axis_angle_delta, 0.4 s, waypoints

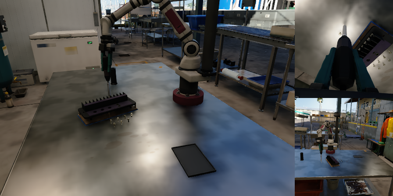R 426 -141 183, 14 13 -98, -67 74 0, 33. Camera 518 965 480, -25 -88 -40, -96 29 -2

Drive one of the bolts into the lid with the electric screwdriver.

position: 0.0 0.0 0.1; rotation: -0.02 -0.07 1.00 3.3; gripper: 0.0
